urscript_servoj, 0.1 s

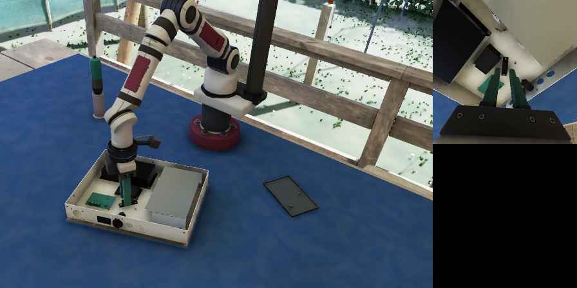R joints 0 45 95 -11 46 18, 436 5 41, 0 0 -100, 51 86 0, 20. Camera 969 546 768, -71 -39 -58, -54 84 9
servoj([-0.0047, 0.7906, 1.6571, -0.1932, 0.8055, 0.3209])
rq_move(190)

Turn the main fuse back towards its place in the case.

servoj([-0.0063, 0.7932, 1.6560, -0.1998, 0.8053, 0.3275])
